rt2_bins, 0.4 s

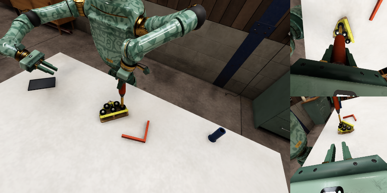R 534 -75 197, -28 86 -42, 95 30 -2, 22. L 444 288 230, 5 -23 -97, 98 18 1, 36. Base. Camera 851 551 711, -63 -20 -75, -44 88 14

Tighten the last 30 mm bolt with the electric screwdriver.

0 128 128 128 128 128 128 205 130 122 151 128 128 128 193 128 128 128
